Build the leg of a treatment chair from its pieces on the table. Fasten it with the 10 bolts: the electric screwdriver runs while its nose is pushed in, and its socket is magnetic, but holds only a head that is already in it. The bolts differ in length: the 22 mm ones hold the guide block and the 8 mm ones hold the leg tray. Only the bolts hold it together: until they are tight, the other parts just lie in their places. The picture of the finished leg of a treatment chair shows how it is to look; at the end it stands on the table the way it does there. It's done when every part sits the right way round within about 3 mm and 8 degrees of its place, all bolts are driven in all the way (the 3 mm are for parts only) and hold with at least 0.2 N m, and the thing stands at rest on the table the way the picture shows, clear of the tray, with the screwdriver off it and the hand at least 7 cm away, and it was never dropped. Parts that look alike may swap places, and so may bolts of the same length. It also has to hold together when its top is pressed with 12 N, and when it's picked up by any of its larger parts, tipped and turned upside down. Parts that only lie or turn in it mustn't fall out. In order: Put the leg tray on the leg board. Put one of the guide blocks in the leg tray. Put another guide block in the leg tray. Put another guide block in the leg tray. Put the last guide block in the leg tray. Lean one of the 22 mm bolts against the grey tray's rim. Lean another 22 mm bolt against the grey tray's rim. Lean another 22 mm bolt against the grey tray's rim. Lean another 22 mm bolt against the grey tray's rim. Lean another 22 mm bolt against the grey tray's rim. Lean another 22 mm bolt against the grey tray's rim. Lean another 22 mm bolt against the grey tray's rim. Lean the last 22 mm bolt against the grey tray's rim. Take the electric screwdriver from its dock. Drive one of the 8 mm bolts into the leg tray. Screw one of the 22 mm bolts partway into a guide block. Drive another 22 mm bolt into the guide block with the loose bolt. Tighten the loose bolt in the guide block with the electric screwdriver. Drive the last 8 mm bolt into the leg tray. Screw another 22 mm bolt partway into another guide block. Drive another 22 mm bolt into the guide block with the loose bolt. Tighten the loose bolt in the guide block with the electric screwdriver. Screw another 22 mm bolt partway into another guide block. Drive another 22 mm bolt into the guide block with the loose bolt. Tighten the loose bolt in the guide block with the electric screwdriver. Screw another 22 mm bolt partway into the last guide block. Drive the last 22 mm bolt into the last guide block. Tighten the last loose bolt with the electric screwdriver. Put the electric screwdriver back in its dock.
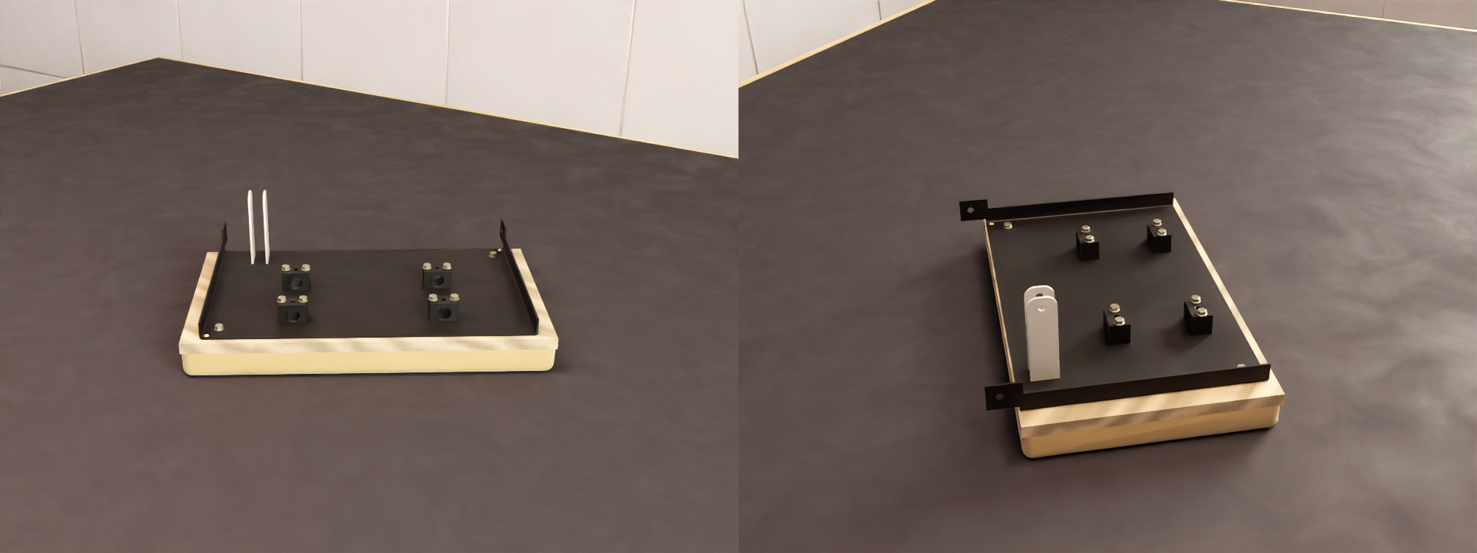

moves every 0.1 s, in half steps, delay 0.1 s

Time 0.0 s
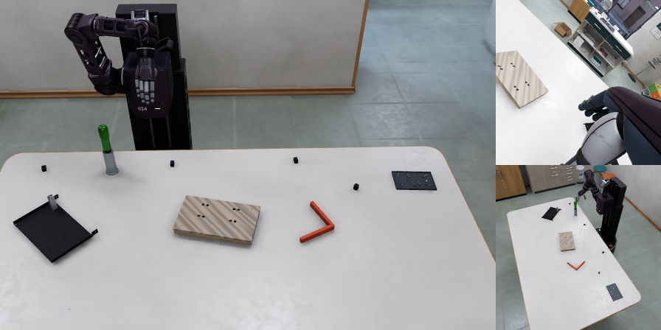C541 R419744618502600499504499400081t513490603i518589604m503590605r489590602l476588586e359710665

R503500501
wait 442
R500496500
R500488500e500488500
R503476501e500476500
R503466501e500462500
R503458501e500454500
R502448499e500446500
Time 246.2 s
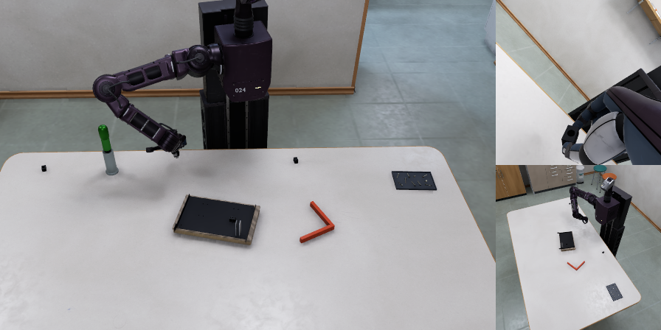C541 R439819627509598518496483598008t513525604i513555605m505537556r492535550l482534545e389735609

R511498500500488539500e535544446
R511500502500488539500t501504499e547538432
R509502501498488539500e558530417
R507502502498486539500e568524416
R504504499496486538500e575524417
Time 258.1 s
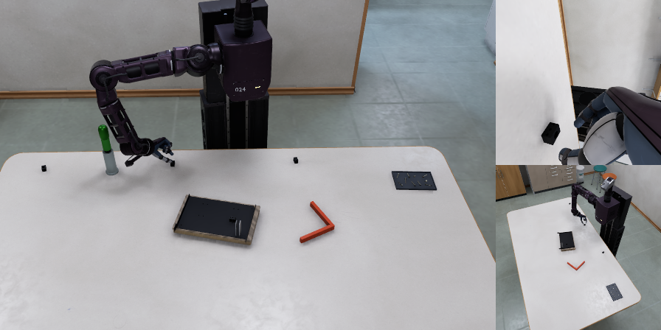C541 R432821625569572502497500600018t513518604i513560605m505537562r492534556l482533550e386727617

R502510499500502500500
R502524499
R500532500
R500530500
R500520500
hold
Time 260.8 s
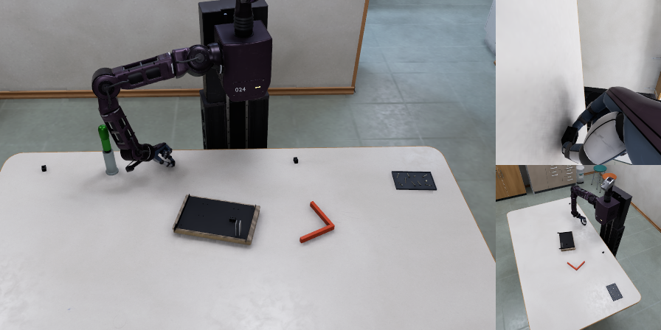C541 R432827625569572502497500600009t513525604i513555605m505537555r492535550l482534545e387732613

R508458488507508506500
R514464475516516513500
R521478466522522517500
R527488459524524518500
R529492459525524520500
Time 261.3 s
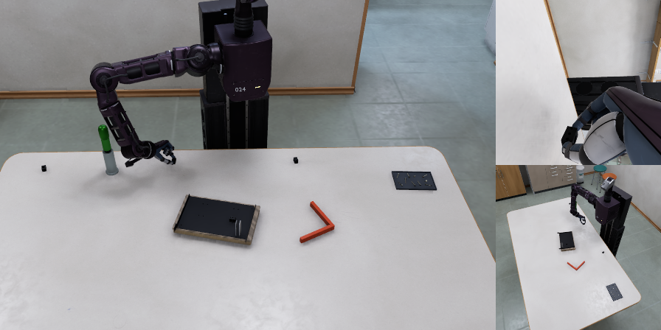C541 R435821620563578503509490599009t513525604i513555605m505537555r492535550l482534545e386728616

R529492459525524520500
R527492459525526520500
R527494459523526521500
R527494459525526520500
R529492459525526520500
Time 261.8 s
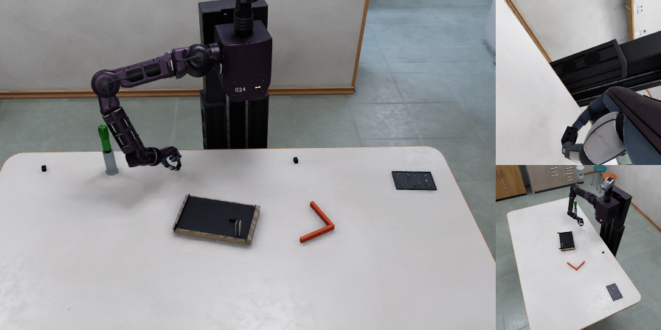C541 R440820610550586508532473591009t513525604i513555605m505537555r492535550l482534545e388731612

R529492459525526520500
R528492461523526521500
R529494459523524521500
R529492459525524520500
R528492457525526520500t501504499
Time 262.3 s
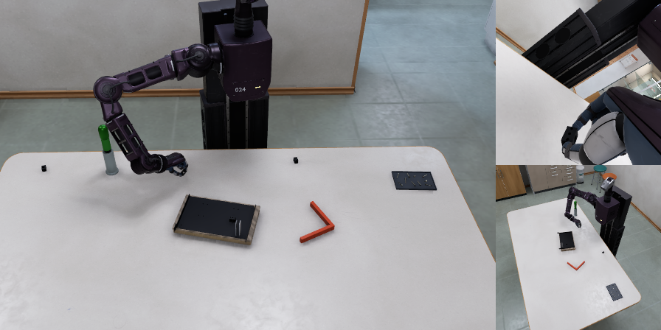C541 R446820599537591517555463575009t513525604i513555605m505537555r492535550l482534545e390734607

R526494458525526520500
R525494460525526520500
R525494460525526520500i500495499
R526492458523526521500e516506470
R526494458523526521500
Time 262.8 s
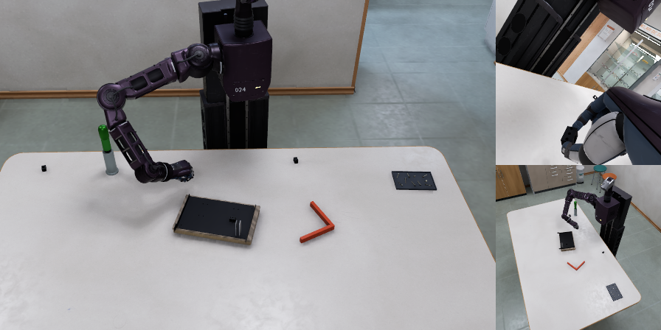C541 R450819590526592531576461552009t513525604i513555605m505537555r492535550l482534545e393738601

R526494456523524521500
R523494461525524520500t500505499
R525494460525526520500
R524494463525526520500
R525494460523526521500i501494498
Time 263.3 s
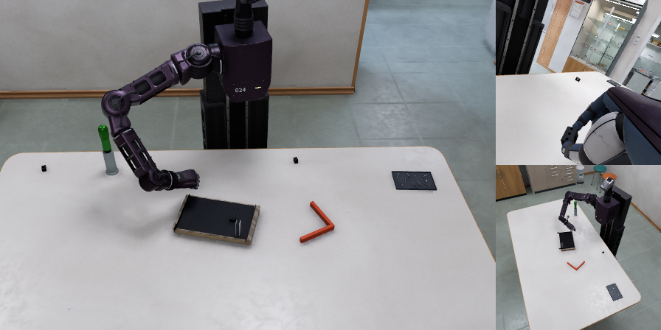C541 R454818581519588543589466529009t513525604i513555605m505537555r492535550l482534545e398740594

R525494460523524521500
R525494460523526521500i501494499
R526494462525526520500i501495499
R525496460525526520500
R525496460525524520500
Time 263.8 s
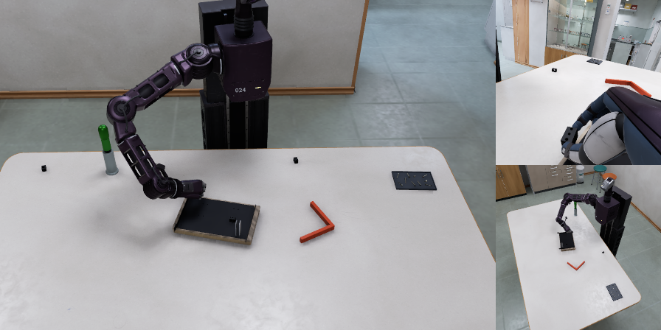C541 R460817571515579559598481501009t513525604i513554605m505537555r492535550l482534545e403741587

R523498461522524519500
R523500465520522518500
R520508473517518515500
R513524484510512509500
R508528493504506505500
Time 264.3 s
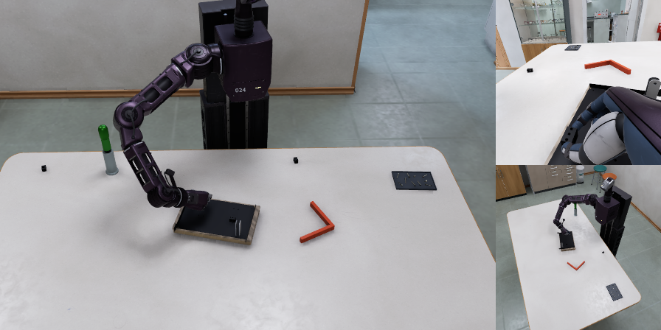C541 R464818564516570570598497481009t513525604i513554605m505537555r492535550l482534545e409743581

R502520499501502502500
hold
R501500502
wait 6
R501502502
R501508502500504496500
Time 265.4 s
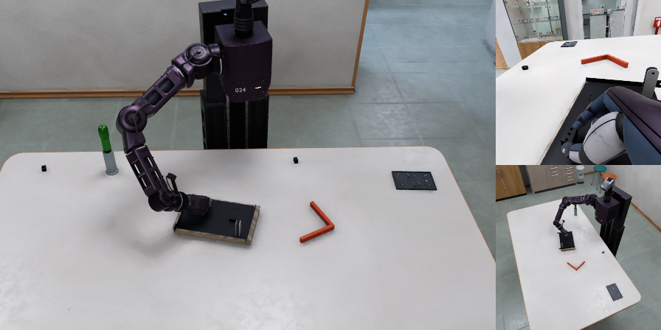C541 R464821563516569570598498479009t513525604i513554605m505537555r492535550l482534545e411745579

R499512503502506493500
R499514503502504495500
R501512504
R503508503
hold
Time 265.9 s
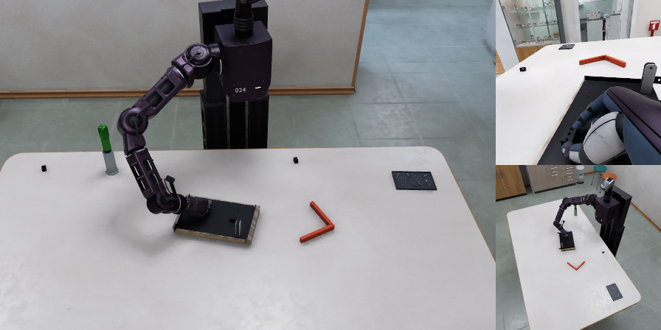C541 R464824563520568571597495477009t513525604i513554605m505537555r492535550l482534545e412748580

hold
hold
hold
hold
hold
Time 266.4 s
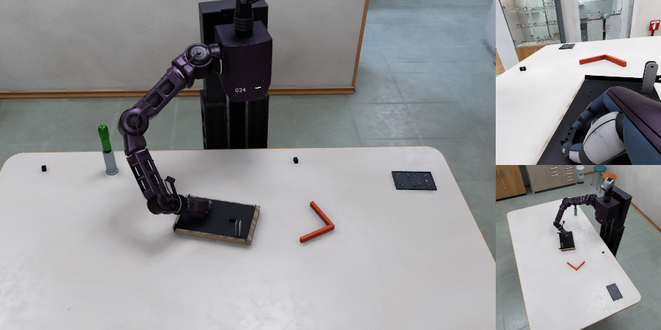C541 R464824563520568571597495477009t513525604i513554605m505537555r492535550l482534545e412748580

Rt500503499i500497499
Rt500501500i500499500
Rt500498500i500502500
Rt500497500i500503500
Ri500502500
hold
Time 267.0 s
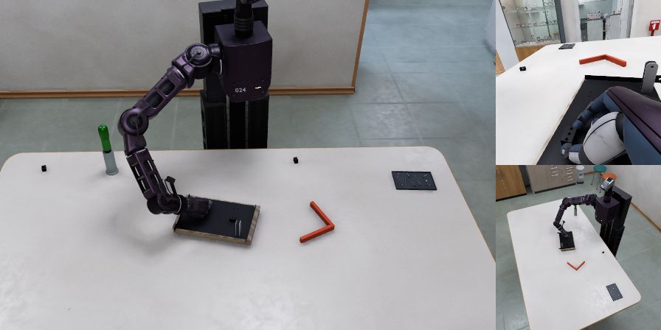C541 R464824563520568570597495477011t513523604i513556605m505537555r492535550l482534545e412748580

Rt500496500i500503500m500499503r500500502l500500501
Ri500503500m500500505r500499504l500500502
Rm500500505l500500503
Rm500500504r500500503l500499504
R501494502r500500502
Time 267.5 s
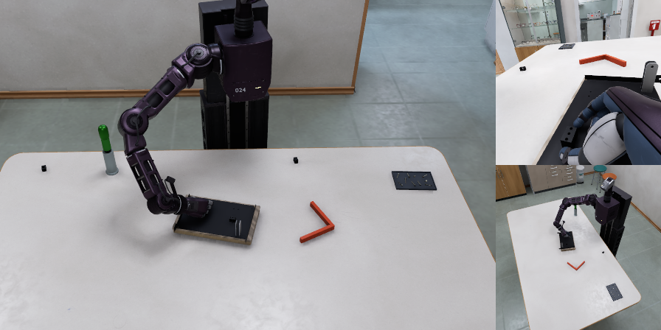C541 R464824563520568571597495477017t513519604i513560605m505537560r492534554l482534547e412748580

R501480502
R501466502t500499500m500500501
R503460501
R501466502
R501478502
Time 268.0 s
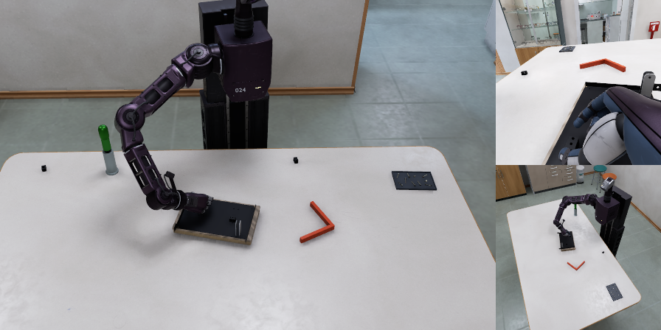C541 R464818563520568570597495477018t513518604i513560605m505537562r492534555l482533550e410745581

hold
R502498499
hold
R503500501
hold
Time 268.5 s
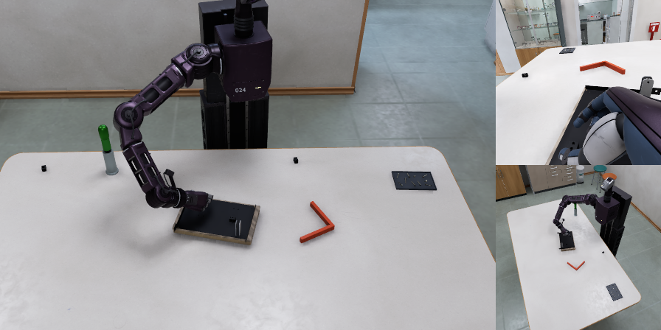C541 R464817563520568570597495477018t513518604i513560605m505537562r492534555l482533550e409743581

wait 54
R501498502
R501490502
R501478502
R501474502
R501474502
R501484502
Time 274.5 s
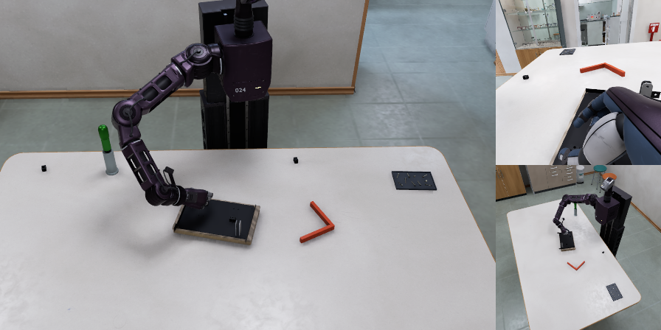C541 R464814564520568570597495477018t513518604i513560605m505537562r492534555l482533550e408742582

hold
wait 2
R503498501
hold
B496493500
B488481499
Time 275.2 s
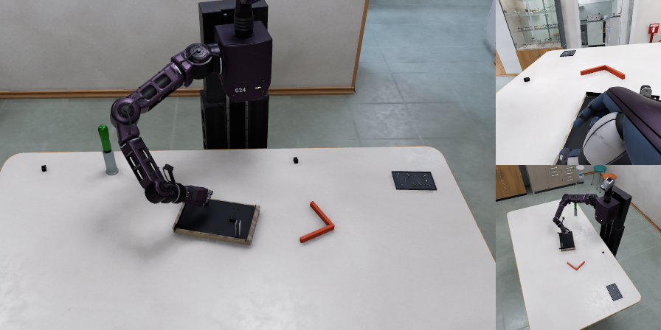C541 R464811564520568571597495477018t513518604i513560605m505537562r492534555l482533550e407740582

B480467499
B474457499
B472453499
B474456499
B479466499
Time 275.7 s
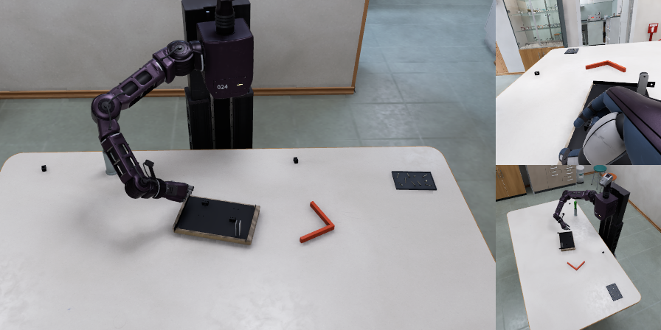C541 R444811570520568570597495477018t513518604i513560605m505537562r492534555l482533550e388740589

B487478499
hold
hold
hold
R500500500
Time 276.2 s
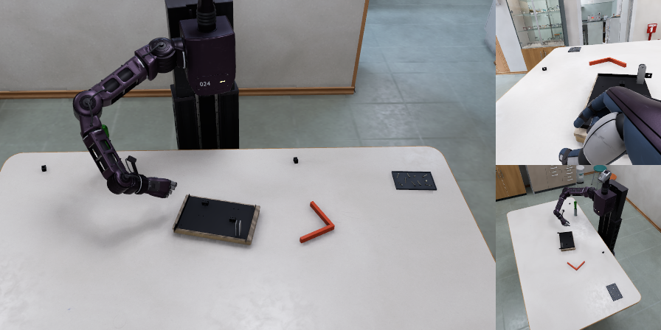C541 R434811573520568570597495476018t513518604i513560605m505537562r492534555l482533550e377740592

hold
hold
hold
hold
hold
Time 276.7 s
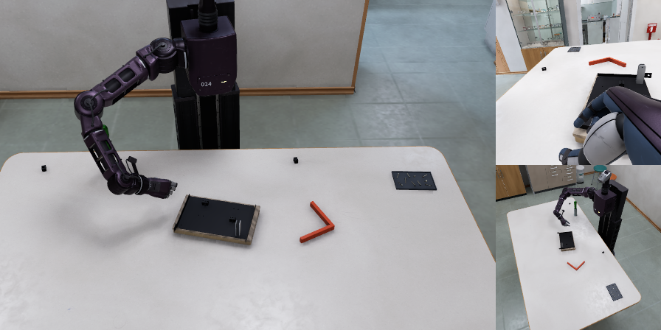C541 R434812573520568570597495476018t513518604i513560605m505537562r492534555l482533550e377740592

hold
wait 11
R499494503
R489480504496498501500
R473474508491492504500
R447490518481486507500
